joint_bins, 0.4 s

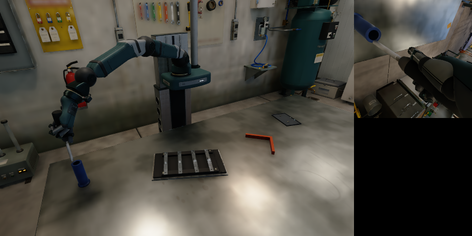R joints 57 64 42 22 -95, 488 -734 265, -15 -88 -45, 90 6 -42, 0, tips 66 96 78, 22 51 88, 6 40 75. Torso joints 645. Base. Camera 1212 -543 600, -81 35 -47, 42 91 -5

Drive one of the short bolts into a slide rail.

128 124 125 134 128 0 128 128 128 128 127 127 128 127 127 128 128 128 128
